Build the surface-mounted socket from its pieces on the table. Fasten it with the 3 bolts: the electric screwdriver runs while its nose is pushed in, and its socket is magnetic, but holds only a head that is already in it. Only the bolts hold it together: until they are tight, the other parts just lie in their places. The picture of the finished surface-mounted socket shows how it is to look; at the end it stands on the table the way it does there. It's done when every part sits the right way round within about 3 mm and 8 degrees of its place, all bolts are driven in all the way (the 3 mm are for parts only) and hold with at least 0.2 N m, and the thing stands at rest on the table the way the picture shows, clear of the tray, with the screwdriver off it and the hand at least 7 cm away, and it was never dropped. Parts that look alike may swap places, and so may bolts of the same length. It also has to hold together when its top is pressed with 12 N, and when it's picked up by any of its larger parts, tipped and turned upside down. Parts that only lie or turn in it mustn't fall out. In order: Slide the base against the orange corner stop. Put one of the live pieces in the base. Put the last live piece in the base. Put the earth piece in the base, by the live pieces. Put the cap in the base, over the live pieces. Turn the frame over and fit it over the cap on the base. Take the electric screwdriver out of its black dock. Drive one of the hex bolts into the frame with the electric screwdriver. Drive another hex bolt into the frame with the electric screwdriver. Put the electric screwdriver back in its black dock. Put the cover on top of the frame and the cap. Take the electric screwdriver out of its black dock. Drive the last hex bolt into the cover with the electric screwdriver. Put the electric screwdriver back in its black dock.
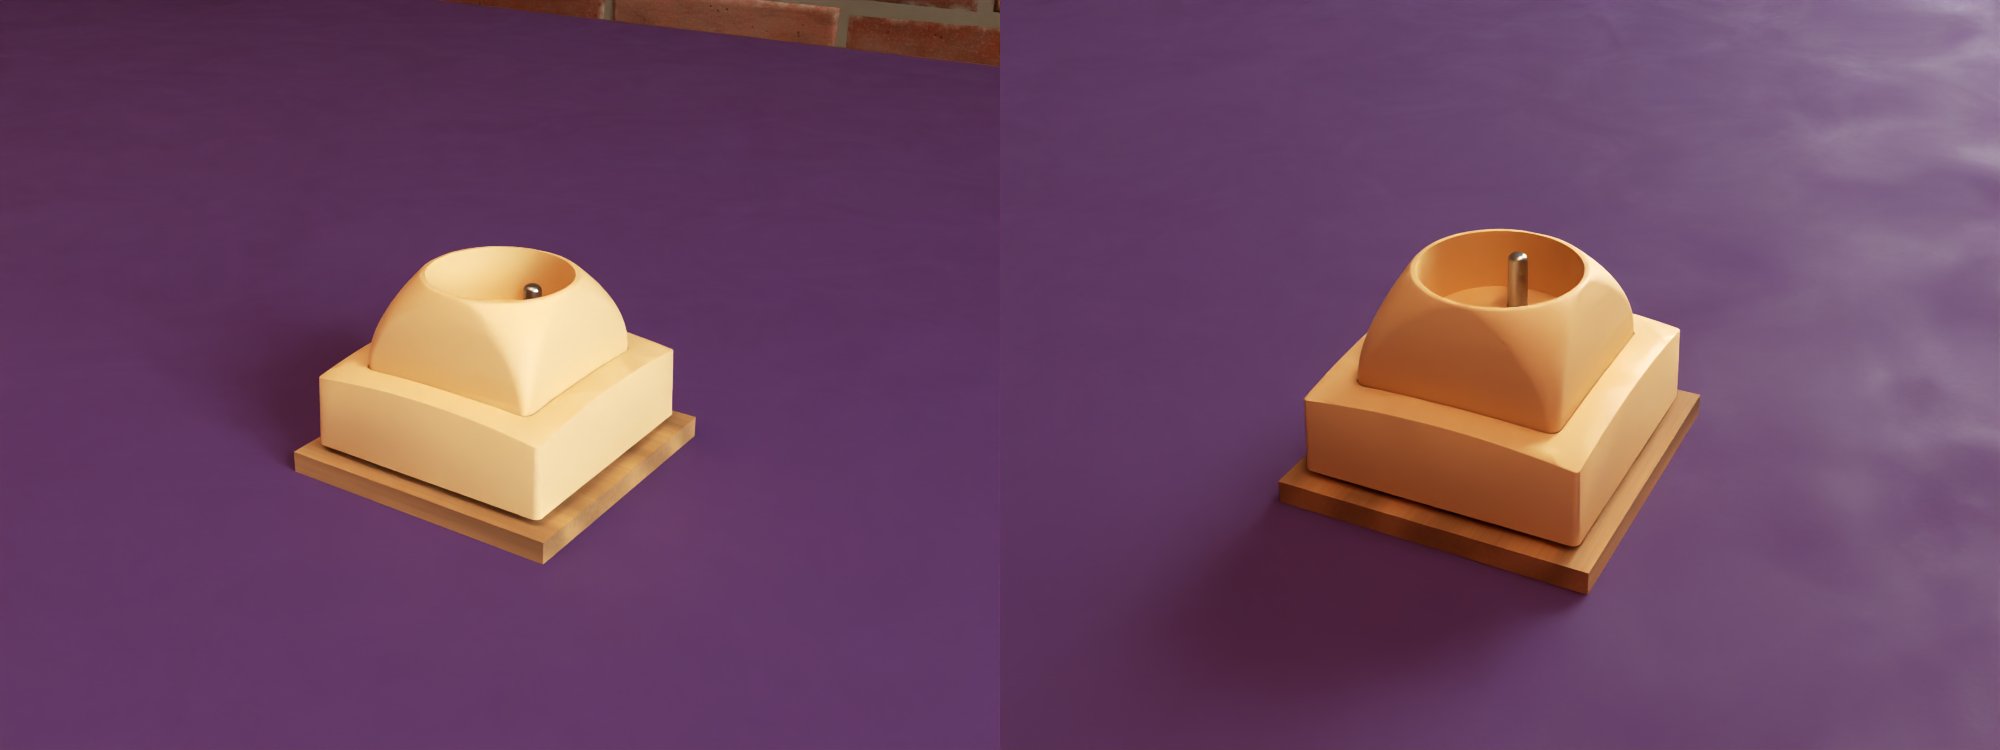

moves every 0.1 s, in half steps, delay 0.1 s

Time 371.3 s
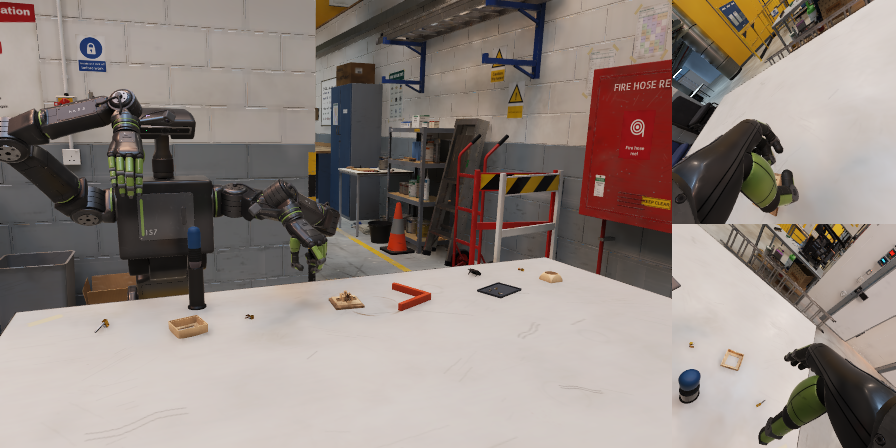C511 R374539539500600501536501407096t515488623i521606624m504606625r487607622l472604602e292511555 L476592547506600496423507564015t517474606i517432608m506457574r490460566l479461559e484573630

B492446500
B493452500
B494460500
B495469500
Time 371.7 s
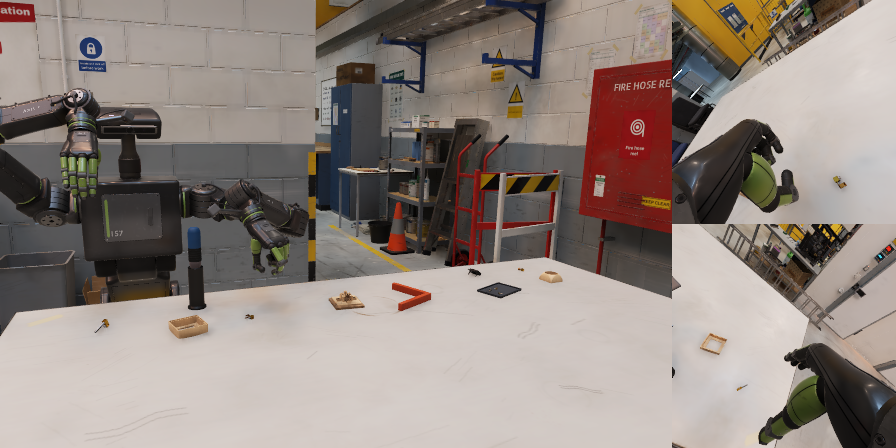C511 R353539534500600501536501407096t515488623i521606624m504606625r487607622l472604602e271511550 L455591542506600496423507564015t517474606i517432608m506457574r490460566l479461559e463574626

B497477500
B498486500
hold
L503500503
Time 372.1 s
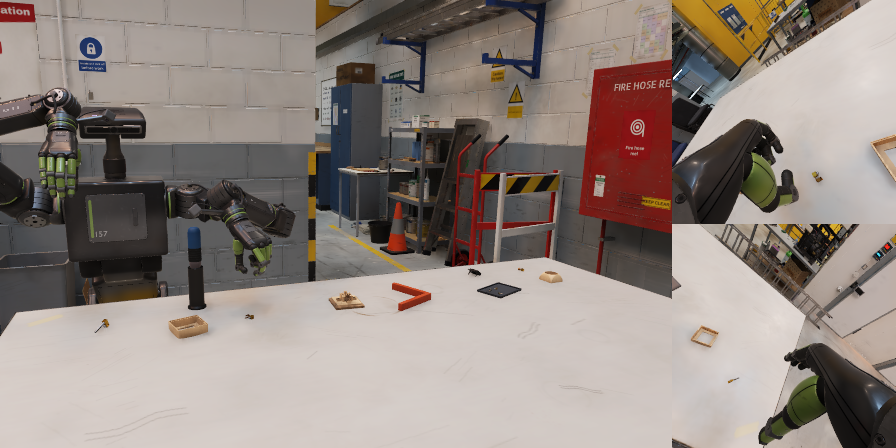C511 R346539533500600501536501407096t515488623i521606624m504606625r487607622l472604602e265511549 L448591540506600496423507564015t517474606i517432608m506457574r490460566l479461559e456574624

hold
hold
hold
hold
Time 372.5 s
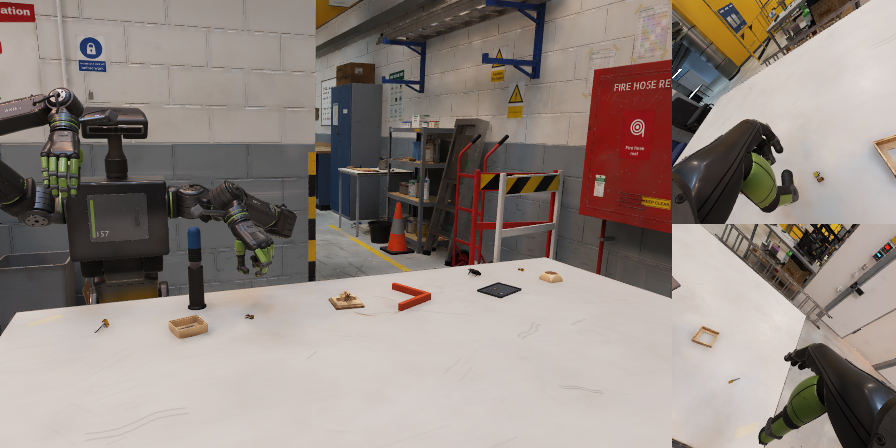C511 R348539533499600500536501407096t515488623i521606624m504606625r487607622l472604602e265511549 L449592541506600495423507564015t517474606i517432608m506457574r490460566l479461559e456574624

hold
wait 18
L498498501
L498506501
L498518501
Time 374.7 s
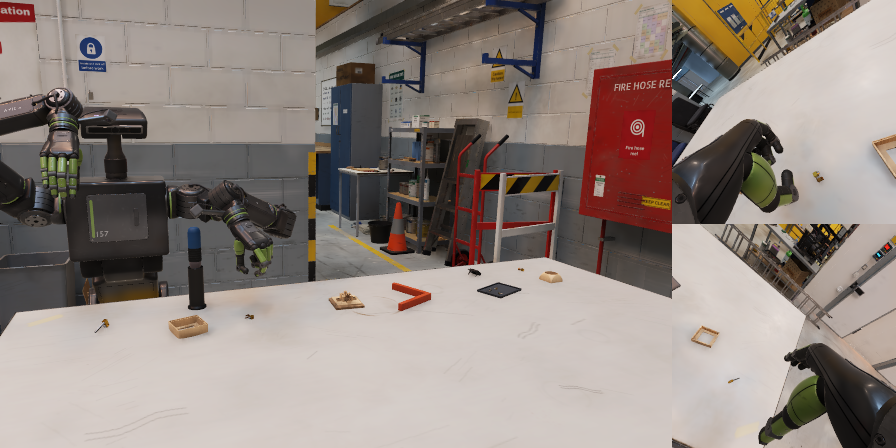C511 R347539533499600500536501407096t515488623i521606624m504606625r487607622l472604602e265511549 L449592541506600495423507564015t517474606i517432608m506457574r490460566l479461559e456574624

L496538501
L496554501
L498562501
L499560503500502500500
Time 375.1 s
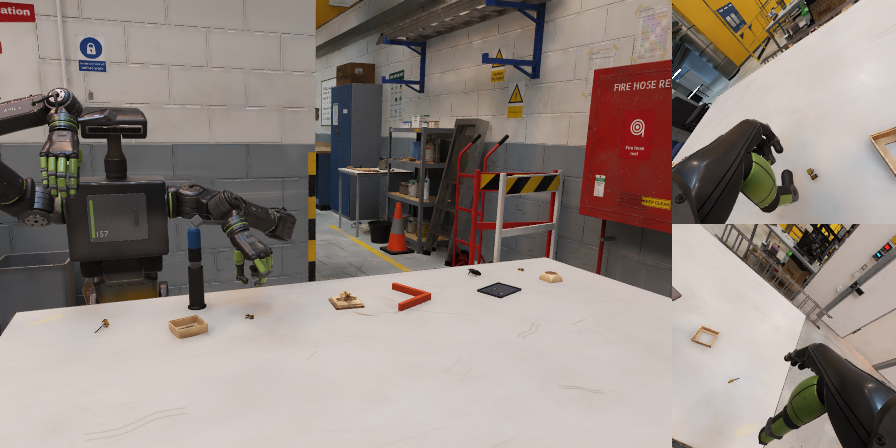C511 R347539533499600500536501407096t515488623i521606624m504606625r487607622l472604602e265511549 L449602541506600496423507564015t517474606i517432608m506457574r490460566l479461559e456578627

L497548503
L498530501
L498514501
hold
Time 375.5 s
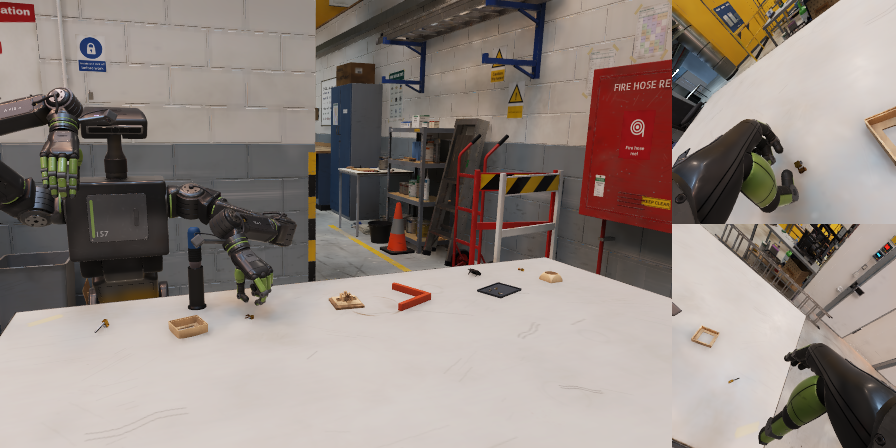C511 R347539533499600500536501407096t515488623i521606624m504606625r487607622l472604602e265511549 L449611541505600496424507565015t517474606i517432608m506457574r490460566l479461559e456581629

hold
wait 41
L498498501
L496502500
L496508500
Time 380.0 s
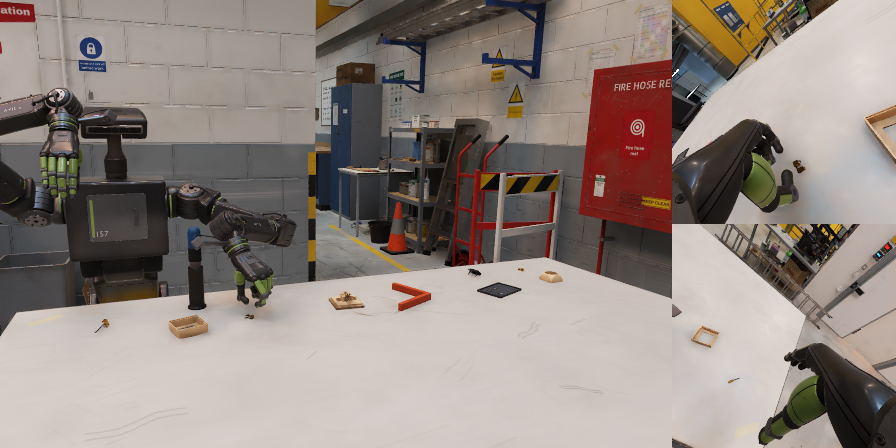C511 R347539533499600500536501407096t515488623i521606624m504606625r487607622l472604602e265511549 L449612541505600496424507565015t517474606i517432608m506457574r490460566l479461559e456581629

L495516498
L494522500500498500500
L494522500
L496518500
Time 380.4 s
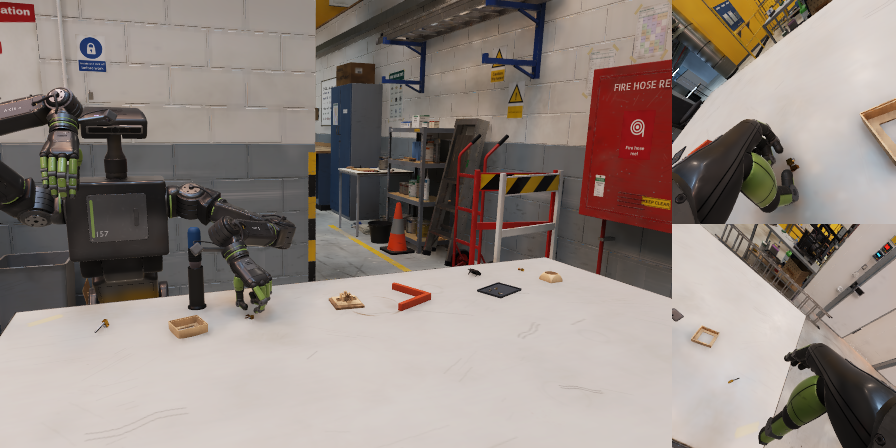C511 R347539533499600501536501407096t515488623i521606624m504606625r487607622l472604602e265511549 L448616540505600496423507564015t517474606i517432608m506457574r490460566l479461559e455583629

L496512501
L496506501
hold
L498498501
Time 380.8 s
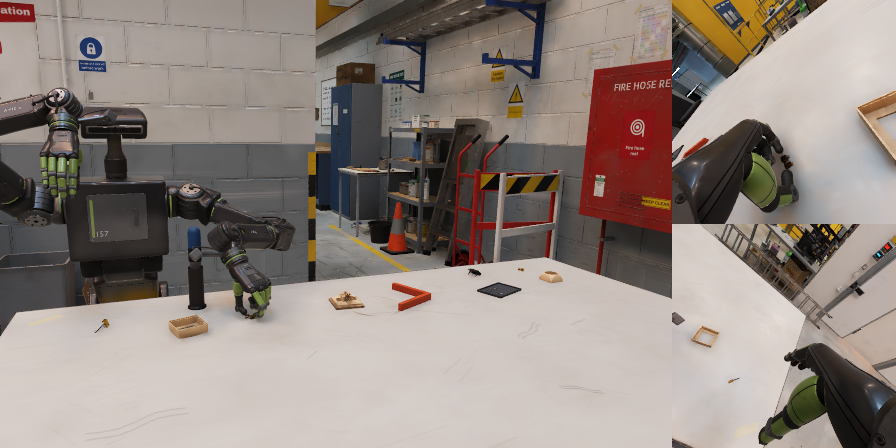C511 R347539533499600500536501407096t515488623i521606624m504606625r487607622l472604602e265511549 L448618540505600496423507564015t517474606i517432608m506457574r490460566l479461559e455584629

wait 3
L498500501
L498502501
L498502501
L500500500
L500500500
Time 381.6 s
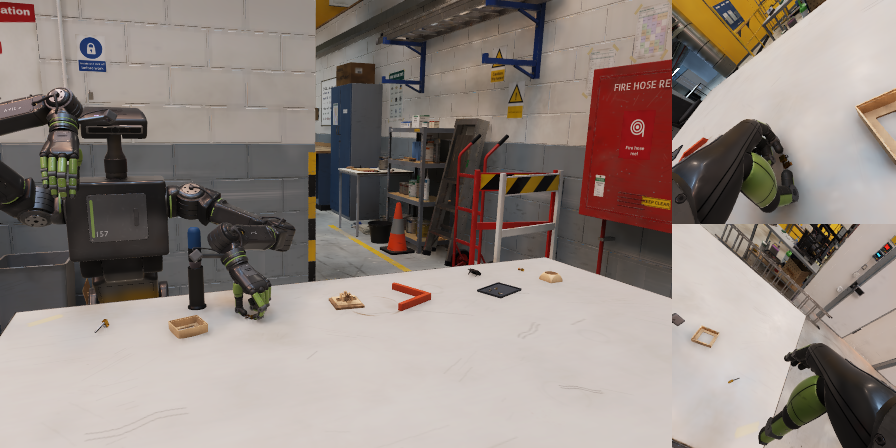C511 R347539533499600500536501407096t515488623i521606624m504606625r487607622l472604602e265511549 L448619540505600496423507564015t517474606i517432608m506457574r490460566l479461559e455585629

L498502501
L498496501
hold
hold
hold
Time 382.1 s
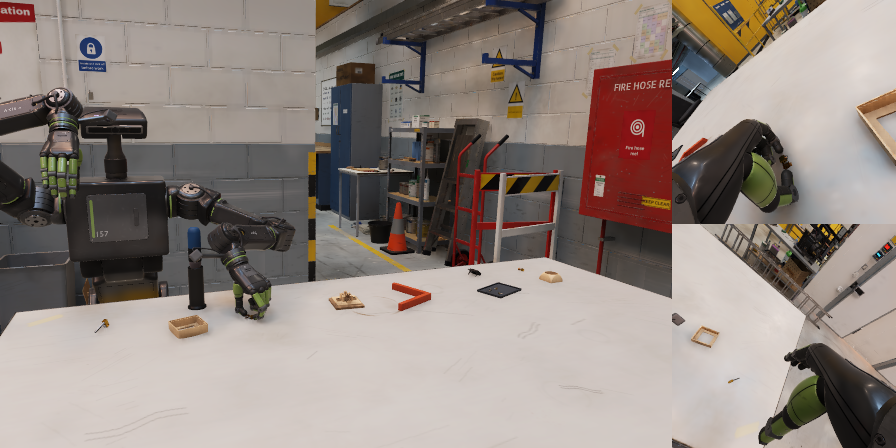C511 R347539533499600501536501407096t515488623i521606624m504606625r487607622l472604602e265511549 L448619540505600496423507564015t517474606i517432608m506457574r490460566l479461559e455585629

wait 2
Lt500499500i500501499
Lt500497499i500504498m500500499l500500499
Lt500494498i501506497m500500497r500500497l500500497
Lt500492497i501507497l501500497
Lt501494498i501506498m500500497r500500497
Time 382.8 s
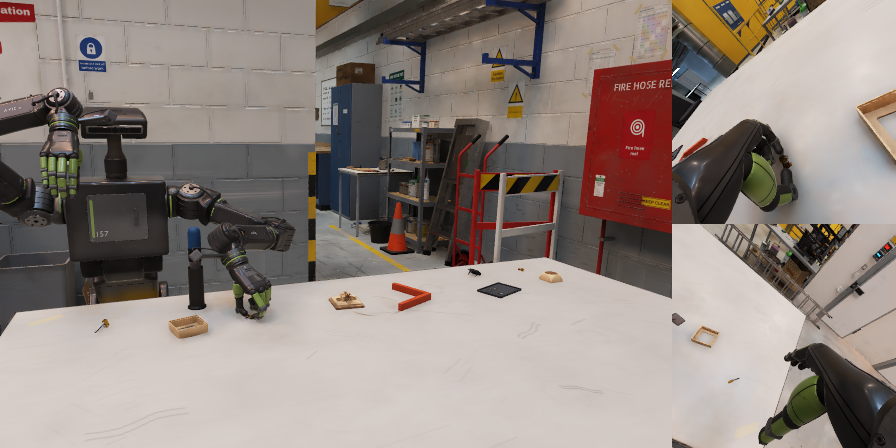C511 R347539533499600500536501407096t515488623i521606624m504606625r487607622l472604602e265511549 L448619540505600496423507564009t517470605i518436606m506457572r490460564l479461558e455585629

Lt501496499m500500497r500500497l501499498
L498498501t501496499m500500497l500500498
L498500501t501495499i501505499m500500497r500500497l500500498
Lm500500497r500500497l500500498
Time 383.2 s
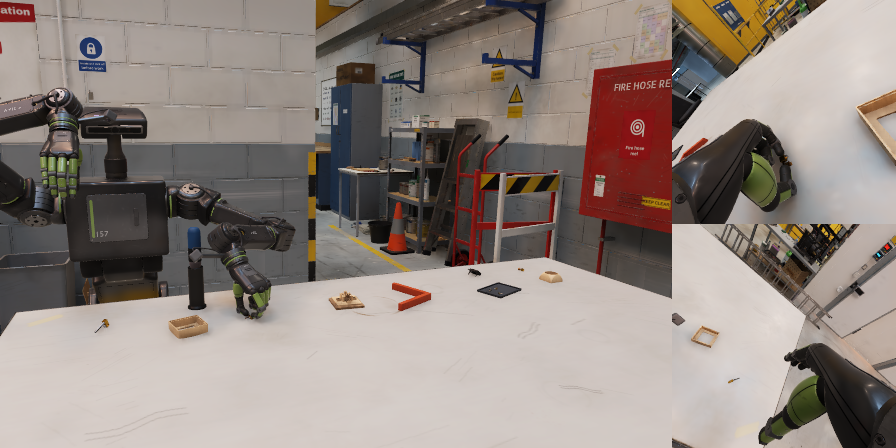C511 R347539533499600500536501407096t515488623i521606624m504606625r487607622l472604602e265511549 L448619540505600496423507564006t518468605i518438606m506457568r491460561l479460555e455585629

Lt500496499i500504500m500500497l500499498
Lt500495498i500506498m500500497r499499498l500499498
Lt500494498i501506498m500499498l500499498
Lt500493498i501507498m500499498r500499499
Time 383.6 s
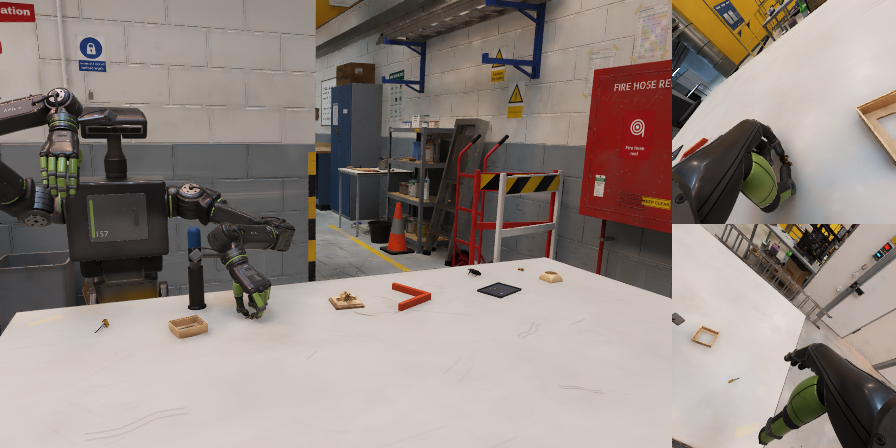C511 R347539533499600500536501407096t515488623i521606624m504606625r487607622l472604602e265511549 L448619540505600496423507564005t517468605i518438607m506457564r490460558l479459552e455585629

L499500503m500499499r500499499l500499499
Lt501493497m500499499
Li501507497r500499499
Lr500499499
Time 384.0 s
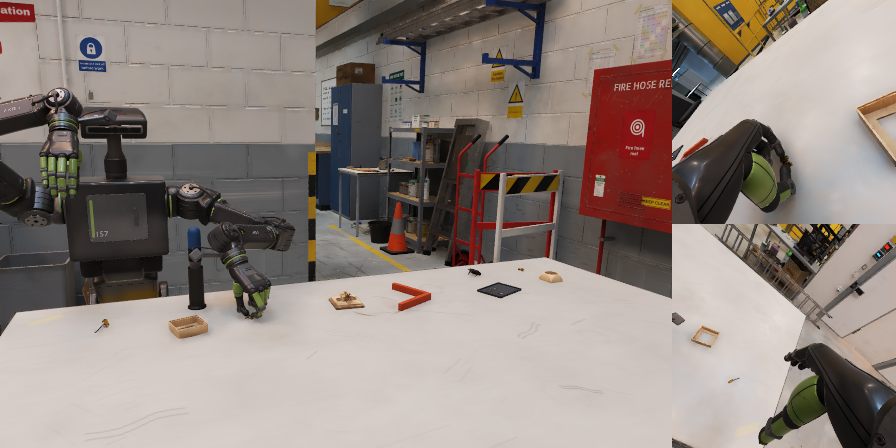C511 R347539533499600500536501407096t515488623i521606624m504606625r487607622l472604602e265511549 L448619540505600495423507564006t517467606i518438607m506455563r490459557l478458551e455585629

hold
Lr499498499
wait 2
Le474566493
L498500501
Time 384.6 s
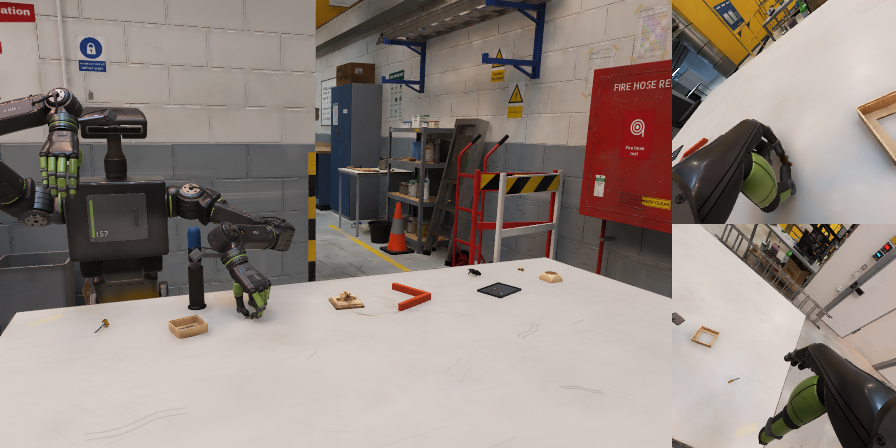C511 R347539533499600500536501407096t515488623i521606624m504606625r487607622l472604602e265511549 L448618540506600496424507564006t517468606i518438607m506455563r490457556l478458551e453590628

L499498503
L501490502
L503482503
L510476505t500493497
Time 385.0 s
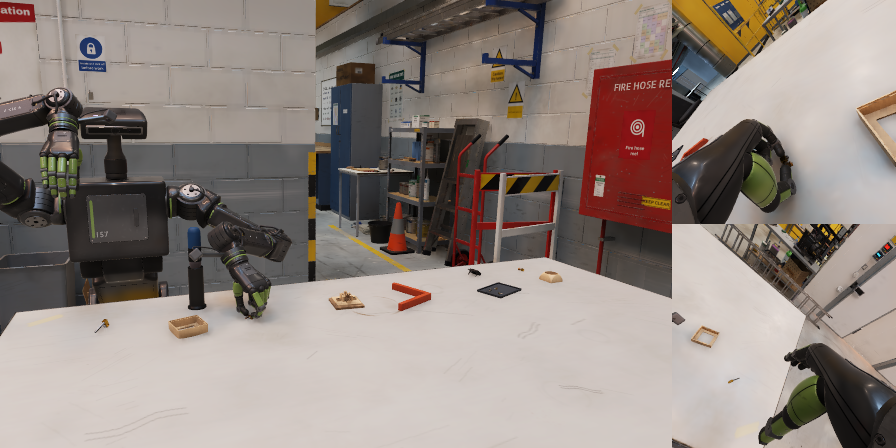C511 R347539533499600501536501407096t515488623i521606624m504606625r487607622l472604602e265511549 L448618540505600496423507564006t518468606i518438607m506455563r490457556l478458551e452592628

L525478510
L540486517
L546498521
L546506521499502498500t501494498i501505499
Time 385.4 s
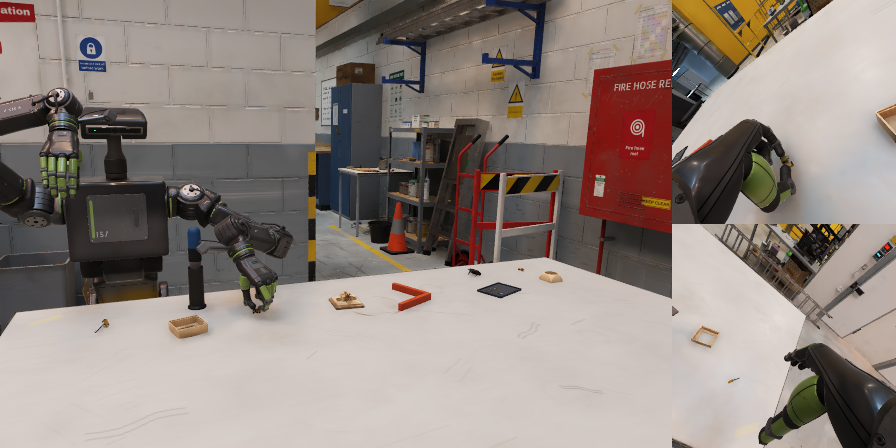C511 R347539533499600500536501407096t515488623i521606624m504606625r487607622l472604602e265511549 L455615543505600496423507564000t518463604i519443605m506455563r490457556l478458551e454590633

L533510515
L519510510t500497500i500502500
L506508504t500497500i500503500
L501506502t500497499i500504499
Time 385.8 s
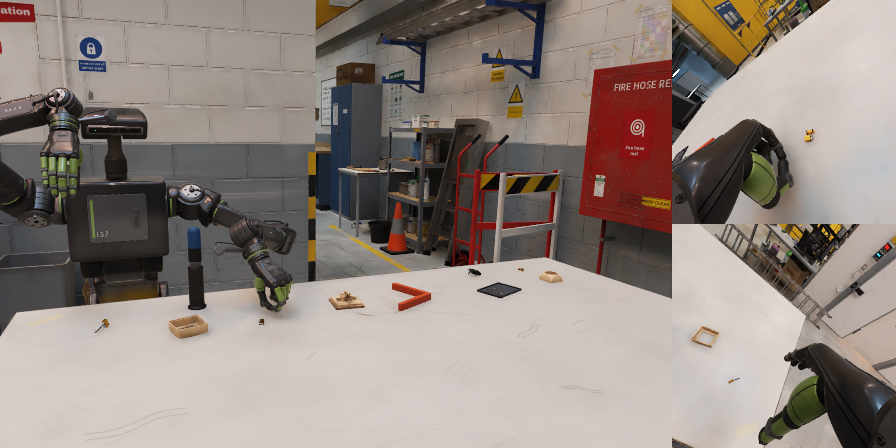C511 R347539533499600500536501407096t515488623i521606624m504606625r487607622l472604602e265511549 L461617546506600496424507565000t518459603i519446605m506455563r490457556l478458551e455589637

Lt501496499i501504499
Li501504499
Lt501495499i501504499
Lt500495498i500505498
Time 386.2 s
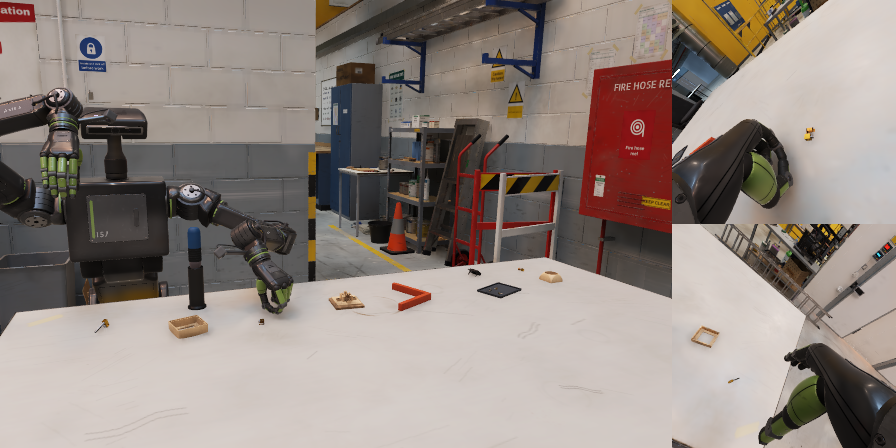C511 R347539533499600500536501407096t515488623i521606624m504606625r487607622l472604602e265511549 L461618546506600496424507565000t518459605i520447606m506455563r490457556l478458551e455589637

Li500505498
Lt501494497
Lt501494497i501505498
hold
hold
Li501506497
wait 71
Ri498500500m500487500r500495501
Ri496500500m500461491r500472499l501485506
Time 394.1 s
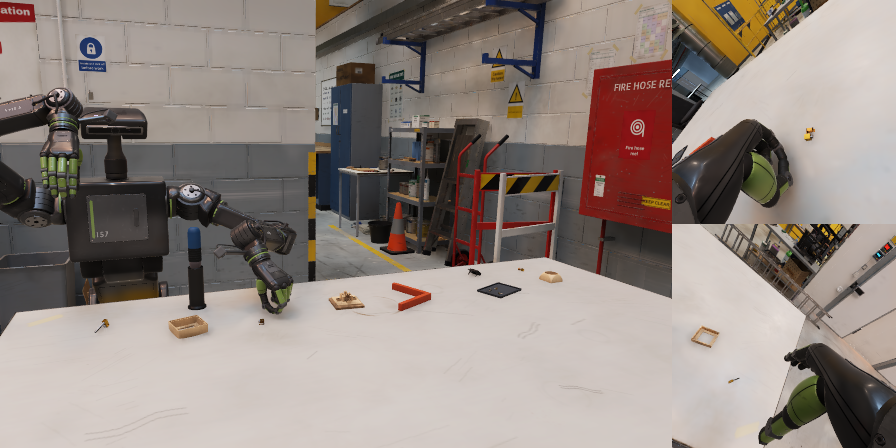C511 R347539533499600500536501407096t515488623i521606624m504603625r487606622l472604602e265511549 L461618546506600496424507565000t518458605i519448607m506455563r490457556l478458551e455589637

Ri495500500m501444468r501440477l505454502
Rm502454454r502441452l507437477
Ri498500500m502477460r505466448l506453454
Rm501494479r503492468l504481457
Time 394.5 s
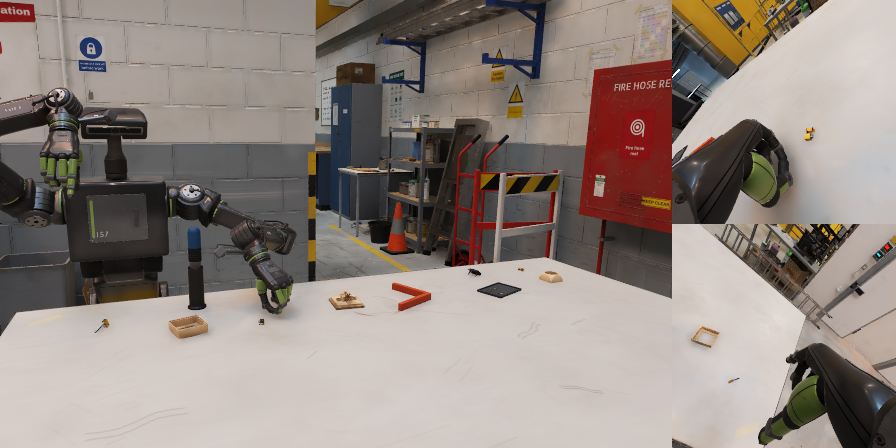C511 R347539533499600500536501407071t515488623i516604624m506545582r490540579l478539583e265511549 L461618546506600496424507565000t518458605i519448607m506455563r490457556l478458551e455589637

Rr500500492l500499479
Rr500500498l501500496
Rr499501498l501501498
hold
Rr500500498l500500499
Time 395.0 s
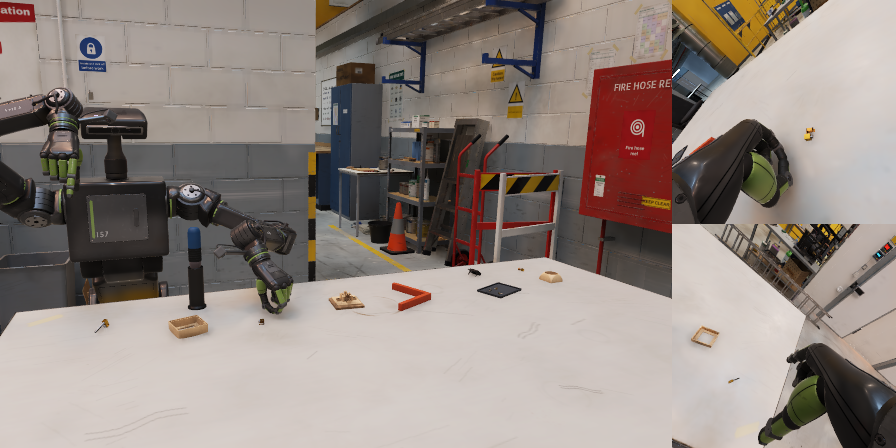C511 R347539533499600500536501407071t515488623i516605624m506544575r490540567l479539561e265511549 L461618546506600496424507565000t518458605i519448607m506455563r490457556l478458551e455589637

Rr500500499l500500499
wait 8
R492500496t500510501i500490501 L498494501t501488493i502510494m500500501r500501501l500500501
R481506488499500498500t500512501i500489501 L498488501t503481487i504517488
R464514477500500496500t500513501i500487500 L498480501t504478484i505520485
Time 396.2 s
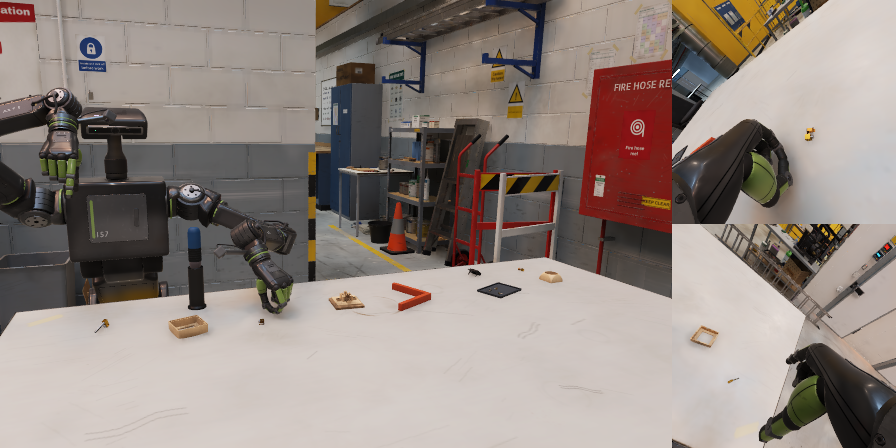C511 R346539532500600500536500407059t515496624i516597625m506544575r490540566l479539560e263512548 L462617546506600496424507565000t518458606i519448607m506455563r490458556l478458552e455589637

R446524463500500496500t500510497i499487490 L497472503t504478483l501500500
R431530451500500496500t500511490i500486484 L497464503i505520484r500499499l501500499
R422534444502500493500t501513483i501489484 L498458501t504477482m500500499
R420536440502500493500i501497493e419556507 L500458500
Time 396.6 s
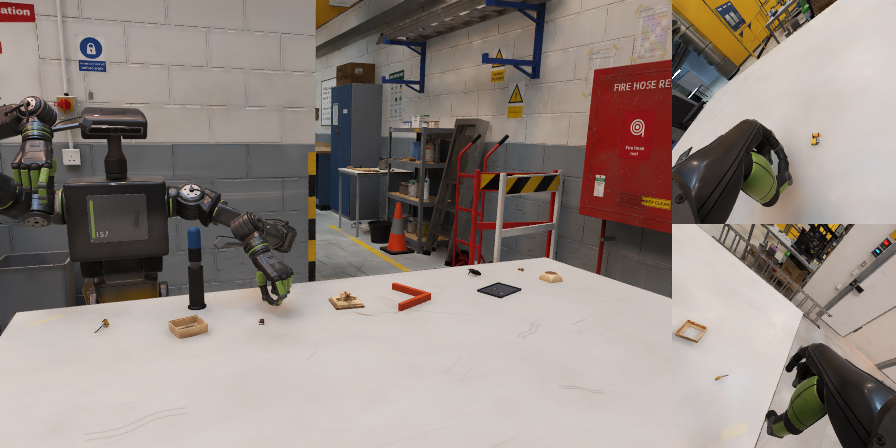C511 R333546522504600501536500407034t516511615i516579610m506544575r490540566l479539560e249522547 L461611546506600496424507565000t518458606i519448607m506455563r490457556l478458551e456587636

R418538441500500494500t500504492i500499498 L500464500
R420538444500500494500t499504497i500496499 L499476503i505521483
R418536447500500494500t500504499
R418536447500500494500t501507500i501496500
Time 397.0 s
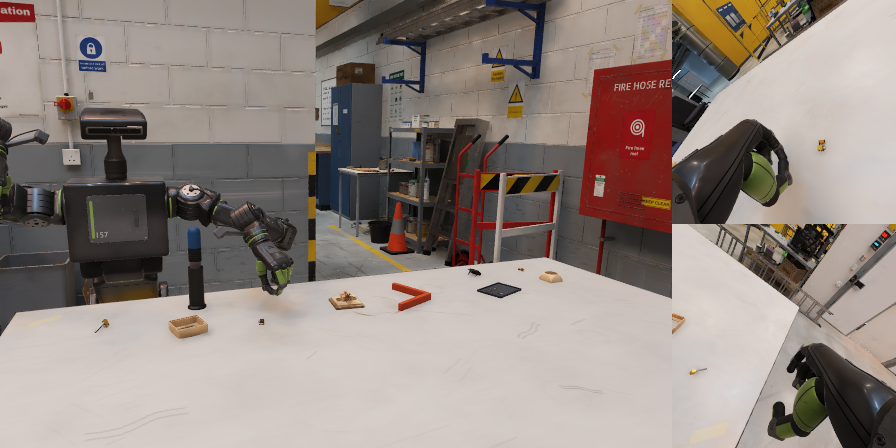C511 R316554509509600502536498407026t516518607i516575608m506544575r490540566l479539560e233535550 L461605546506600496424508565000t518458606i519448607m506455562r490457556l478458551e456586634

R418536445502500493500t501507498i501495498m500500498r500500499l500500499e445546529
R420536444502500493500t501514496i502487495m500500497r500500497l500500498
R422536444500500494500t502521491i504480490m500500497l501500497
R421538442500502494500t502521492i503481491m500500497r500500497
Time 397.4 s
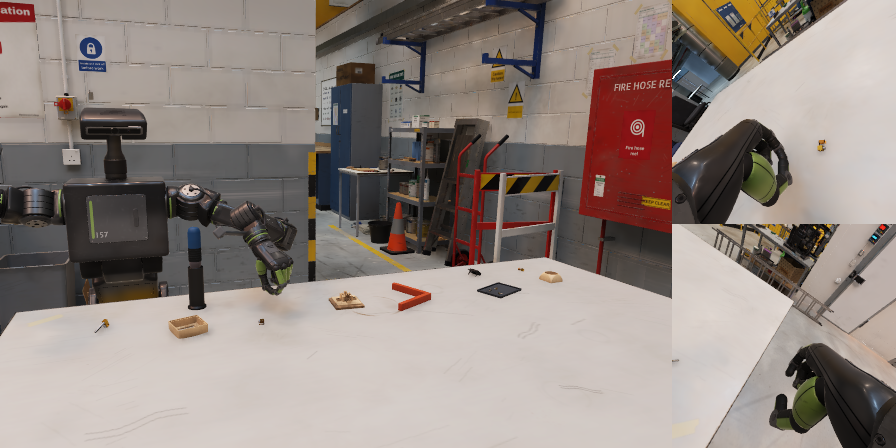C511 R299563497514599503536498407005t517532603i519562603m506544572r490540564l479539558e223545556 L461606546506600496424508565000t518457606i519448607m506455562r490457556l478458551e456586634

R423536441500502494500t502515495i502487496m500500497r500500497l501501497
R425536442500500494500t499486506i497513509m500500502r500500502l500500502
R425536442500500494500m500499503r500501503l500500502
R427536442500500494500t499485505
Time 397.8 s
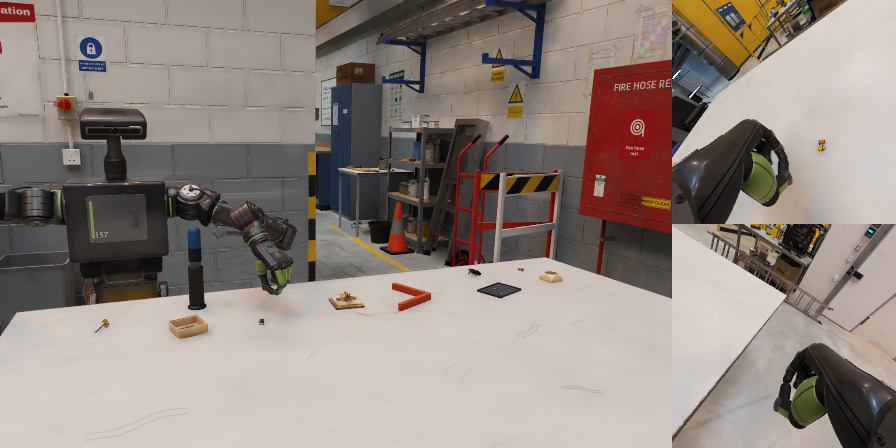C511 R282571484519598504536497407006t517532604i518563607m506543572r490540564l479539558e218551559 L461606546506600496424508565000t518457606i519448607m506455562r490457556l478458551e456586634

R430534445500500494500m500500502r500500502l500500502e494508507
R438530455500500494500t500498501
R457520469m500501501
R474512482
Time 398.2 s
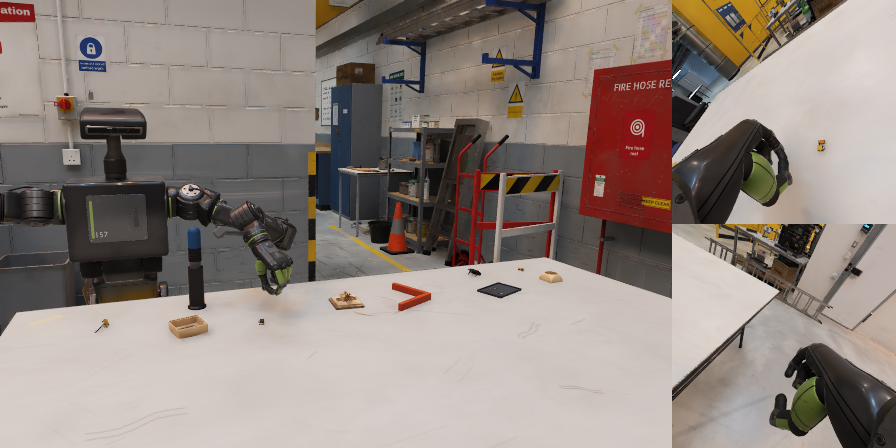C511 R270578473523597504536495407014t517526607i517568608m506543574r490540566l479539560e218553559 L461606546506600496424508565000t518457606i519448607m506455562r490457556l478458551e456586634

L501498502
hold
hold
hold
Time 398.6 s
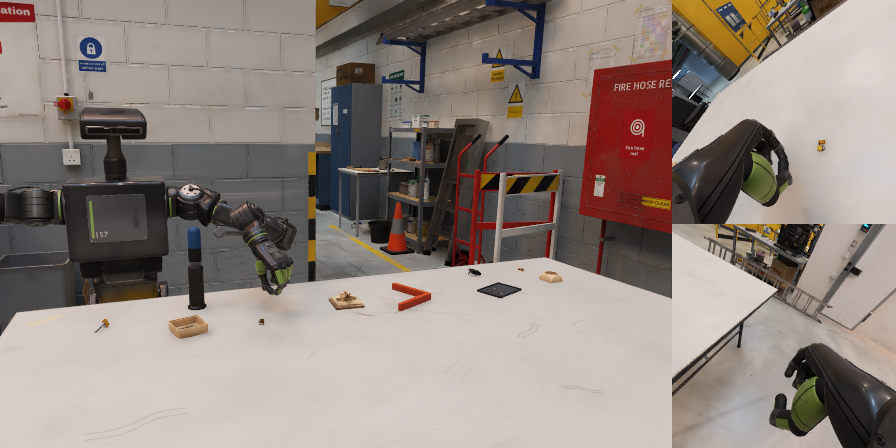C511 R268579472523597504536495407014t517526607i517568608m506544574r490540566l479539560e218553559 L461606546506600496424507565000t518457606i519448607m506455562r490457556l478458551e456586634

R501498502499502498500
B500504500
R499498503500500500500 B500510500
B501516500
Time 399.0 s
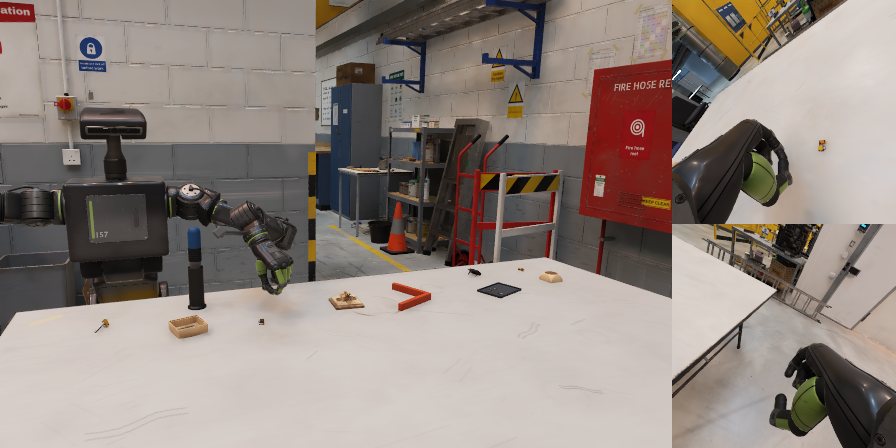C511 R269579473524597504535495407014t517526607i517568608m506544574r490540566l479539560e219553560 L462605546506600496424508565000t518457606i519448607m506455562r490457556l478458551e458586635

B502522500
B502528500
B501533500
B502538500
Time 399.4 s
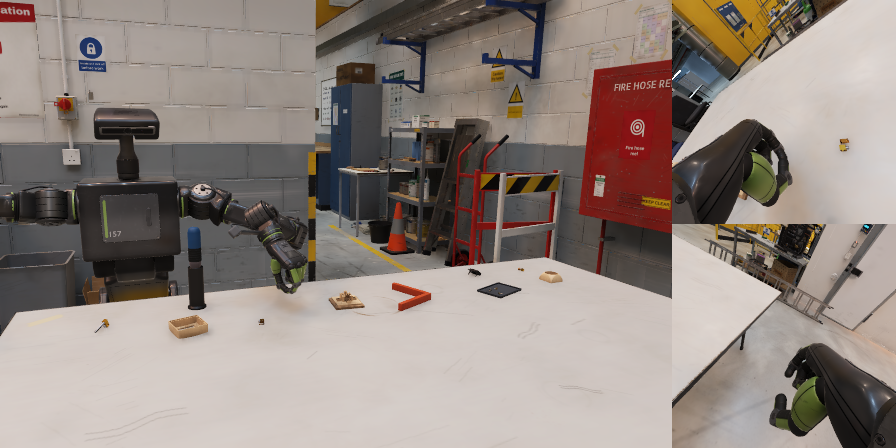C511 R281579476524597504536495407014t517526607i517568608m506544574r490540566l479539560e230553563 L474606550506600496424507564000t518457606i519448607m506455562r490457556l478458551e469586639

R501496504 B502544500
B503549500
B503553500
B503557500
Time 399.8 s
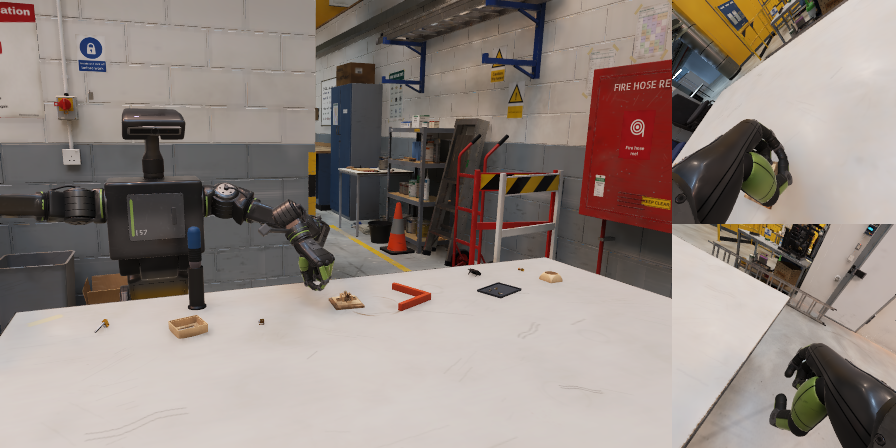C511 R301579483524597504535495407014t517526607i517568608m506544574r490540566l479539560e250553570 L493605556506600496424508565000t518457606i519448607m506455562r490457556l478458551e488586645

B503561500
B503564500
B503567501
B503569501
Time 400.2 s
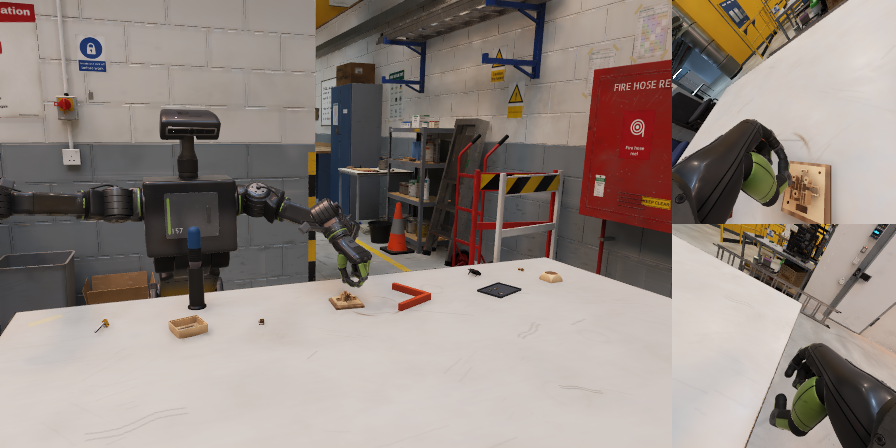C511 R327579492524597504536495407014t517526607i517568608m506544574r490540566l479539560e276553578 L520605565506600496424508564000t518457606i519448607m506455562r490457556l478458551e515586654

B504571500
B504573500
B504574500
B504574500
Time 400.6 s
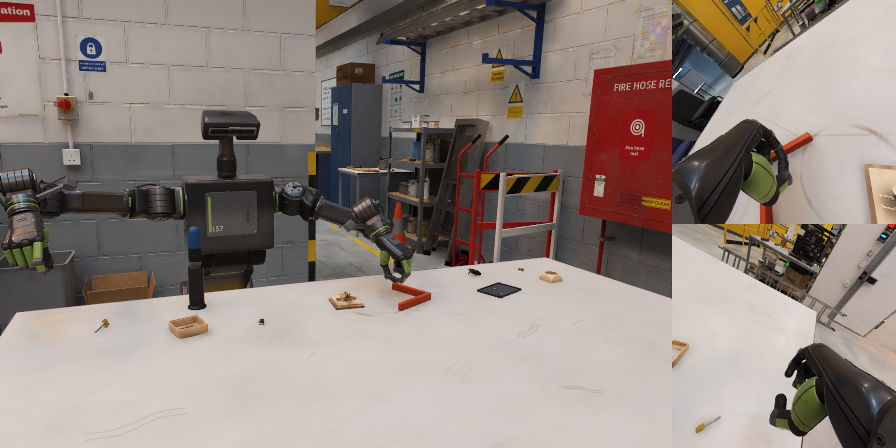C511 R357579501524597504536495407014t517526607i517568608m506544574r490540566l479539560e306553588 L550606575506600496424508564000t518457606i519448607m506455562r490457556l478458551e544586664

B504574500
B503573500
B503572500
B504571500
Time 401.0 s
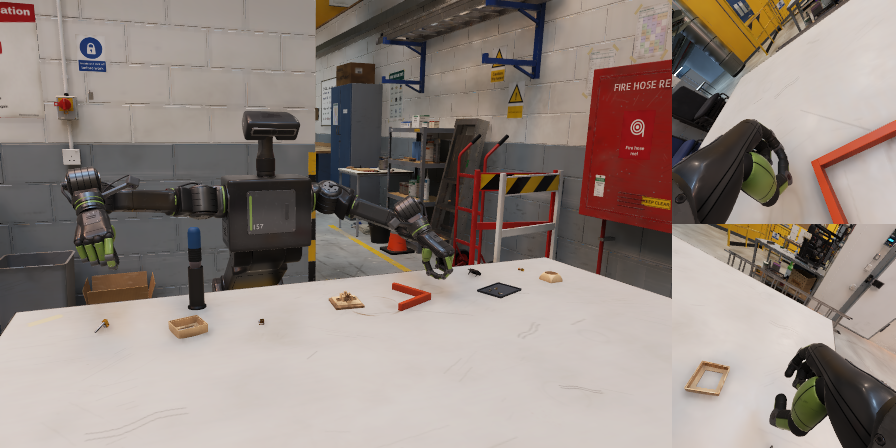C511 R387579512524597504536495407014t517526607i517568608m506544574r490540566l479539560e336553598 L580606585506600496424507564000t518457606i519448607m506455562r490457556l478458551e575586674

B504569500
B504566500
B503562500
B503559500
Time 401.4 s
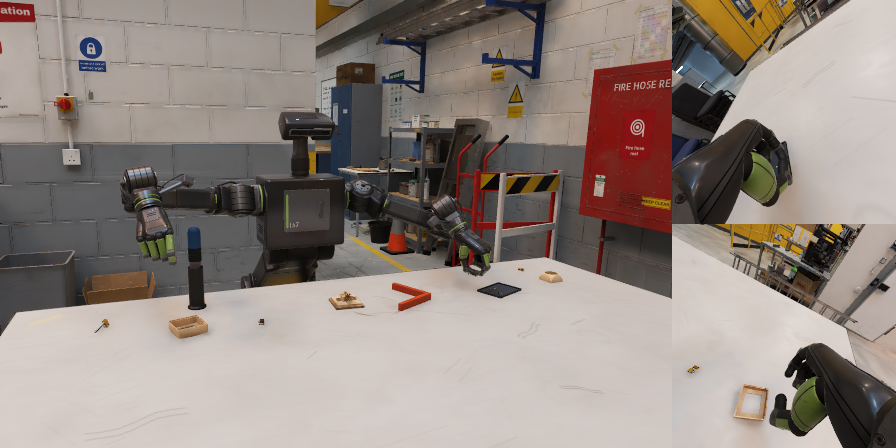C511 R415579521523597504536495407014t517526607i517568608m506544574r490540566l479539560e364553607 L608606594506600496424507564000t518457606i519448607m506455562r490457556l478458551e602586683

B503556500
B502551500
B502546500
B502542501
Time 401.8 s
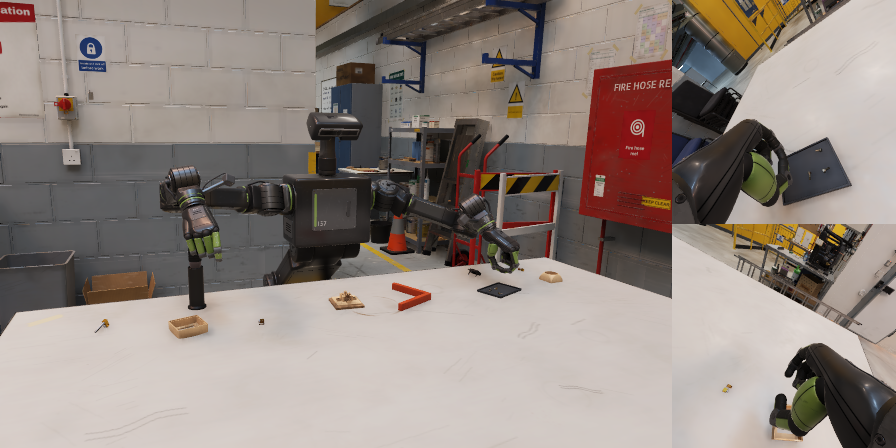C511 R437579528523597504536495407014t517526607i517568608m506544574r490540566l479539560e385553615 L629606602506600496424507564000t518457606i519448607m506455562r490457556l478458551e623586690

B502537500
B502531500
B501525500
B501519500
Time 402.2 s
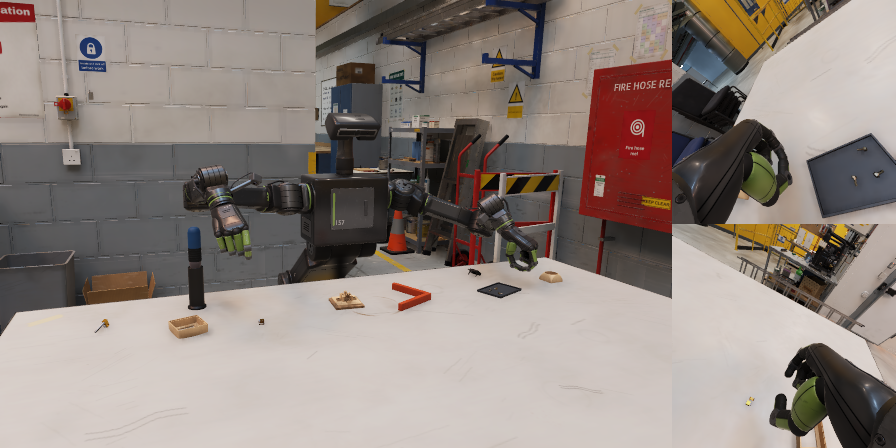C511 R450579532523597504536495407014t517526607i517568608m506544574r490540566l479539560e399553619 L643606606506600496424507564000t518457606i519448607m506455562r490457556l478458551e637586695

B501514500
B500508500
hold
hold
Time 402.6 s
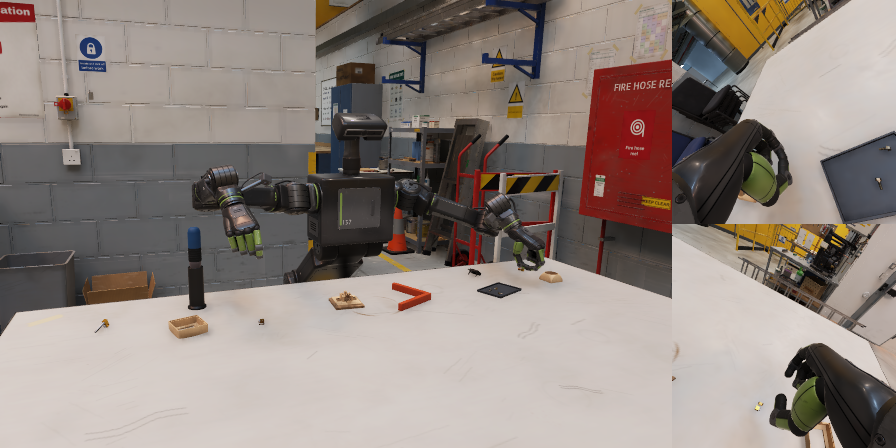C511 R454579534523597504536495407014t517526607i517568608m506544574r490540566l479539560e402553620 L646606607506600496424507564000t518457606i519448607m506455562r490457556l478458551e641586696

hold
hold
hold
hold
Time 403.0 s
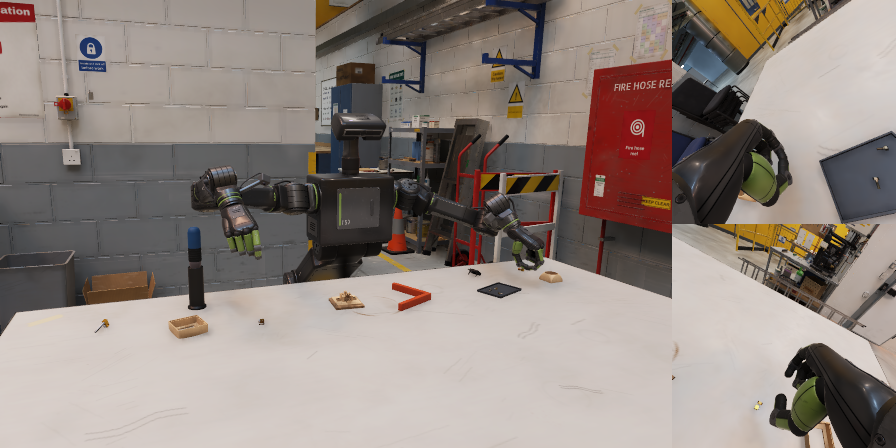C511 R453579533524597504536495407014t517526607i517568608m506544574r490540566l479539560e402553620 L646606607506600496424508564000t518457606i519448607m506455562r490457556l478458551e640586696

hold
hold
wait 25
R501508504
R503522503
